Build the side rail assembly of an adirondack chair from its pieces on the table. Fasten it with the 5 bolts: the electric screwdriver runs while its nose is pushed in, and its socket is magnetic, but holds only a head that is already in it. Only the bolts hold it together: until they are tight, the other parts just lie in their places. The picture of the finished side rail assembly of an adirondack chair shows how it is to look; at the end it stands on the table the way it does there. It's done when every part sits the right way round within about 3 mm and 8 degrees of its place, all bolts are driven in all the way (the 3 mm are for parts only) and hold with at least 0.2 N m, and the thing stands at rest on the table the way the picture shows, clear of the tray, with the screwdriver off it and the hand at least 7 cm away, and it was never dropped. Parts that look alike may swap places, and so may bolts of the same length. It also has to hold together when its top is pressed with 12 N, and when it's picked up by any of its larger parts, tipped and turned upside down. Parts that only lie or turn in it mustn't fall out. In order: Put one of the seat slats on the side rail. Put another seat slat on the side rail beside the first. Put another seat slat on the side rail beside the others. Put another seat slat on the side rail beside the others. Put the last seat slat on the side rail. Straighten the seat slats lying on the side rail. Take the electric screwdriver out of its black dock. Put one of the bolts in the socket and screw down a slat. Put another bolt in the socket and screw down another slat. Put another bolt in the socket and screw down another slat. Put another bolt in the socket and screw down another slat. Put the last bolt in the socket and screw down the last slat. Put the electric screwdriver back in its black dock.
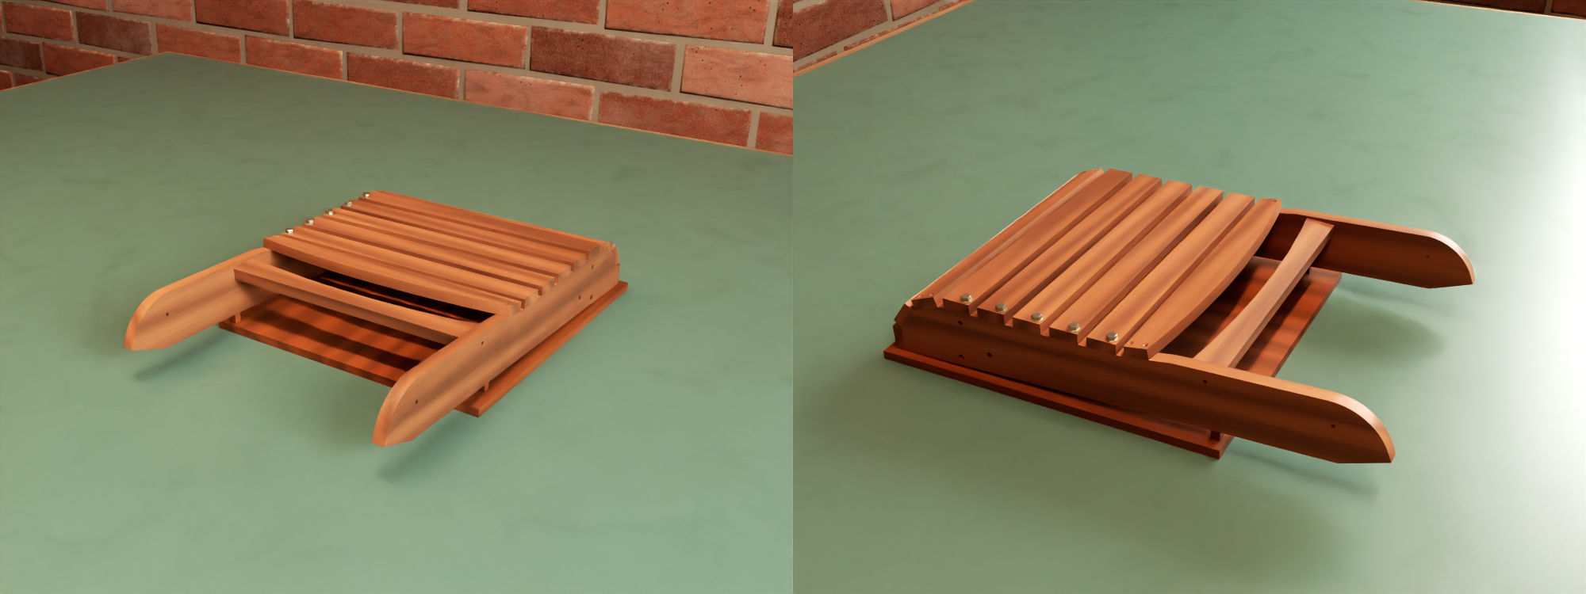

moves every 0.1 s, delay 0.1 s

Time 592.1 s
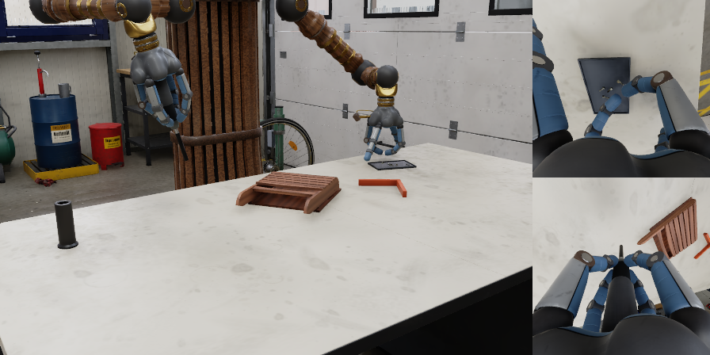C515 R440553609525596516595479476023t500479678i521500678m500521679r479500679e347481671 L609614748500600499419501559008t500514663i646500658m500487663r354500658e608549853

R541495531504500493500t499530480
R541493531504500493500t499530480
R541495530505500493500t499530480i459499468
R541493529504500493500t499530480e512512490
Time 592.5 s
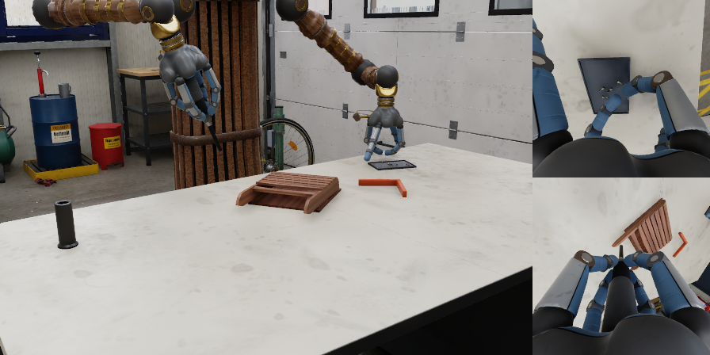C515 R459551622534592521593472475022t500479678i521500678m500521679r479500679e349485668 L608614748500600499419500559008t500514663i646500658m500487663r354500658e608548853

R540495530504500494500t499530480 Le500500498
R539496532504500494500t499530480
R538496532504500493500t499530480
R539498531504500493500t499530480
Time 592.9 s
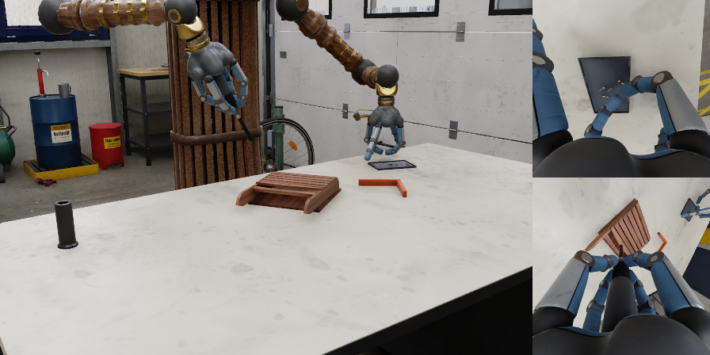C515 R478549635542587526590465473022t500479678i521499678m500521679r479500679e354488664 L609614748500600499419500559008t500514663i646500658m500487663r354500658e608548853

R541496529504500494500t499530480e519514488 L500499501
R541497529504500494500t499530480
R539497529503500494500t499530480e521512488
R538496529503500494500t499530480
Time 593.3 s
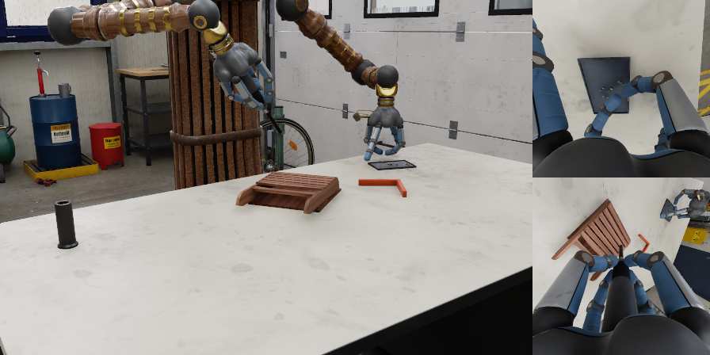C515 R497548647550581531586459471022t500479678i521499678m500521679r479500679e362496660 L609614748500600499419500559008t500514663i646500658m500487663r354500658e608548853

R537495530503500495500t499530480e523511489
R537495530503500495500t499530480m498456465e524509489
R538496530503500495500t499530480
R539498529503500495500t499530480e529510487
